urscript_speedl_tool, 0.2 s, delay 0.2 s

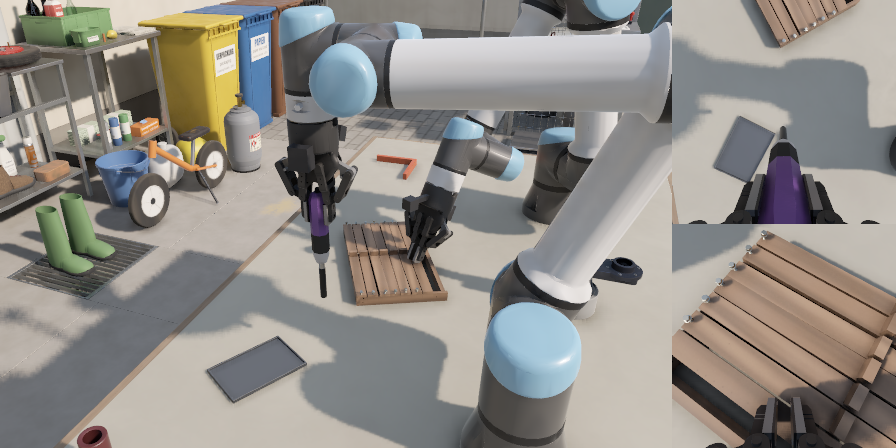R 169 641 1079, -35 90 -27, -61 0 79, 10. L -35 398 806, 3 100 0, 91 -3 -42, 27. Camera 1454, -1 47 88, 100 2 0

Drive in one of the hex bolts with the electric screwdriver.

speedl(in_tool([0.000, 0.000, 0.000, 0.00, 0.00, 0.00]), a=5) # right
rq_move(225) # right
speedl(in_tool([0.189, 0.128, 0.033, 0.04, 0.00, -0.57]), a=5) # left
rq_move(203) # left
